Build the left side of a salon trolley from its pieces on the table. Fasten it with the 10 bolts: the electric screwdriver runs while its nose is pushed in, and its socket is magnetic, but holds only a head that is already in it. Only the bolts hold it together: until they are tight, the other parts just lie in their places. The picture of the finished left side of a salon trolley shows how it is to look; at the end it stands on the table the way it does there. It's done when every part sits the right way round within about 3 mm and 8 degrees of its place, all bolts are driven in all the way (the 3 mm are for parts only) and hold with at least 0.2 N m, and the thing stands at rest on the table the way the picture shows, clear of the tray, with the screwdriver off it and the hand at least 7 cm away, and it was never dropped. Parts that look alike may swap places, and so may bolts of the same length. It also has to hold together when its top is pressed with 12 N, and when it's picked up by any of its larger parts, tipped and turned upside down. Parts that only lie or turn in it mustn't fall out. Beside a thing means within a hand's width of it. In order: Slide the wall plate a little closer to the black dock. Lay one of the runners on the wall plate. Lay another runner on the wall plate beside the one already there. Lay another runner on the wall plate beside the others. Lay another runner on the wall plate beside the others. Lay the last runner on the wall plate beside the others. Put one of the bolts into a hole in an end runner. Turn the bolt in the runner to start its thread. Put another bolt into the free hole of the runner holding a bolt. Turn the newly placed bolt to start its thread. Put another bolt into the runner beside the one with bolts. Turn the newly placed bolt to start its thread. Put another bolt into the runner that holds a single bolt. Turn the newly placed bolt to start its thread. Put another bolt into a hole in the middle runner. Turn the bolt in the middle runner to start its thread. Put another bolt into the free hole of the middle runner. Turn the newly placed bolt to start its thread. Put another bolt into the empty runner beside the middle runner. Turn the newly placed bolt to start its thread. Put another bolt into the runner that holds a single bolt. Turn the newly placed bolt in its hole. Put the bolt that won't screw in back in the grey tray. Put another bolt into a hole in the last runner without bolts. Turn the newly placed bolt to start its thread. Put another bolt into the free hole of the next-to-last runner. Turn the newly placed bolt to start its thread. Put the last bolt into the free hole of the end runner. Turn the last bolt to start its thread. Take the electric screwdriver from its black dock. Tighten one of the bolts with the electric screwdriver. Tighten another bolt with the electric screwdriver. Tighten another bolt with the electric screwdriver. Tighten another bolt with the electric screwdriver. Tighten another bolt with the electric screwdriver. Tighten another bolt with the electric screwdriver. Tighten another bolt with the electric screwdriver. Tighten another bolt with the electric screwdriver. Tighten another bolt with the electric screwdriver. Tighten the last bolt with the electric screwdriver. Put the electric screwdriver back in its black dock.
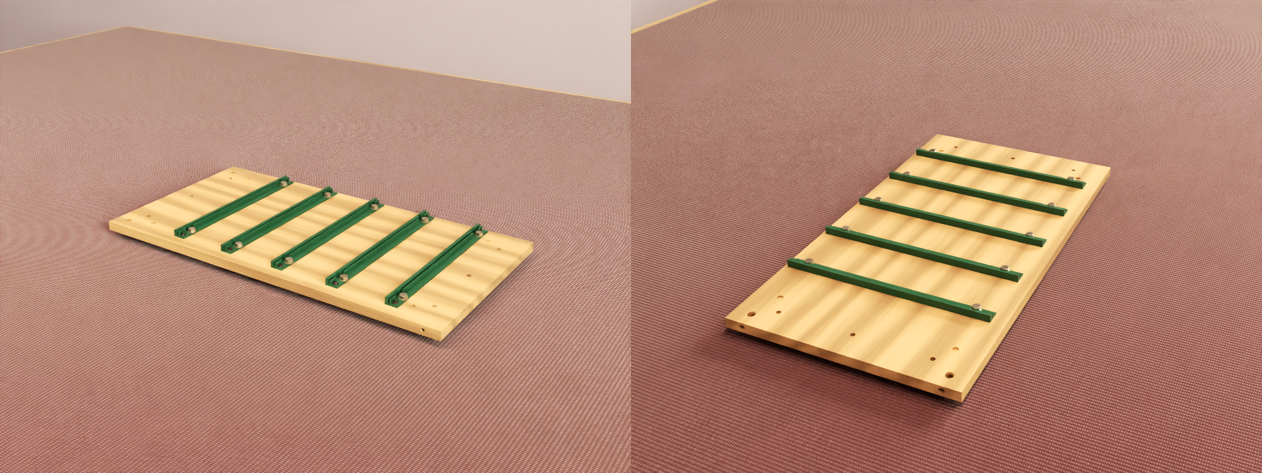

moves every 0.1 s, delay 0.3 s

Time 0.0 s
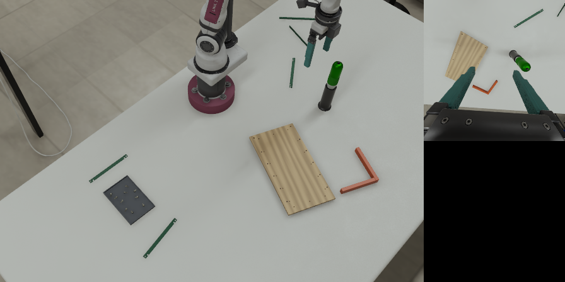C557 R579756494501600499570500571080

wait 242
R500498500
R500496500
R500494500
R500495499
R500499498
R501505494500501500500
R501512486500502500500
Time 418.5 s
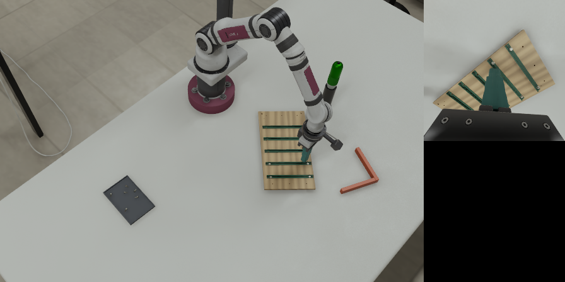C557 R578827447500600500432500426000

R450496484500482502500
R449496484500481502514
R448496483500480501510
R448497483501480502500
R448498482500481502500
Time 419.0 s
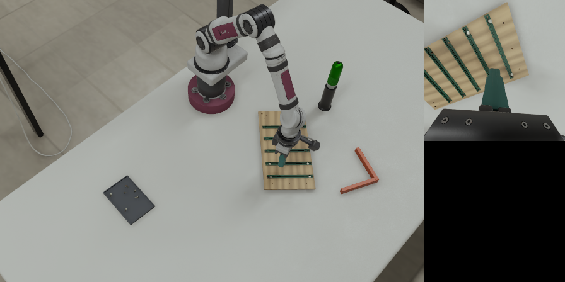C557 R554825440500600500459500409000

R448499482500481502500
R448500481500480502500
R449500481500480503500
R449501481500481503500
R449501480499481502500
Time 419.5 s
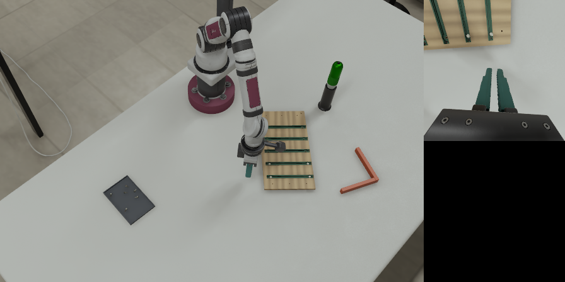C557 R527824431499600500493500400010

R449501479499481502500
R449501479499480502500
R449502480499480502500
R448502481499481502500
R448503482499481502500
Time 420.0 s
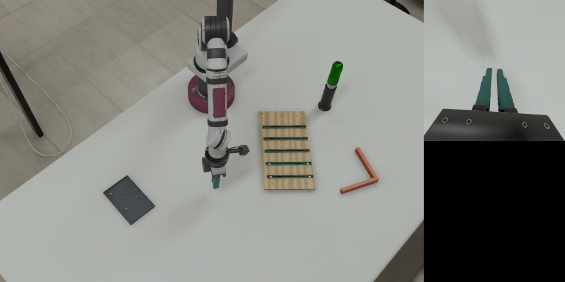C557 R503825422497600499524499403010

R448503482499480502500
R448504483499480502500
R447505484499481502500
R446505485499481502500
R446506487499480502500
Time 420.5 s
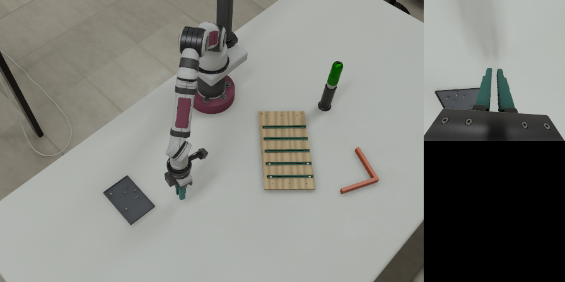C557 R474826412497600496560499420010

R447506489499481502500
R449506490499482502500
R456505492499484502500
R465505494499487501500
R477503496499492501500
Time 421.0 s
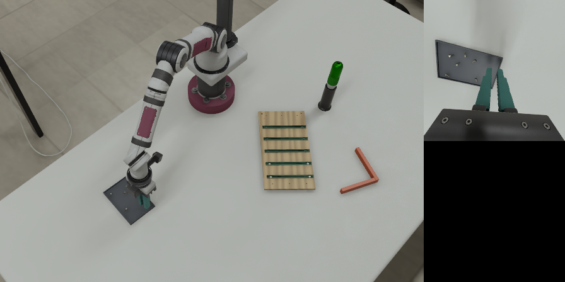C557 R449829407497600495581500442010

R488501498499496501500
hold
hold
hold
hold
